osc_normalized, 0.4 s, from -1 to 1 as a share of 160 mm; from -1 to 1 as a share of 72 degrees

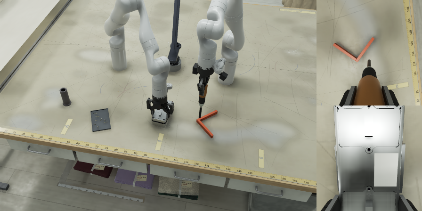R 462 15 59, 5 3 -100, 13 99 4, 74. L 482 220 300, 0 0 -100, 98 -19 0, 36. Camera 1592 258 1328, -68 -15 -72, -21 98 -1

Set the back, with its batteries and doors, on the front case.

[0.005, -0.003, -0.026, -0.019, 0.019, -0.001, -0.41, 0.000, 0.000, 0.000, 0.000, 0.000, 0.000, 0.99]
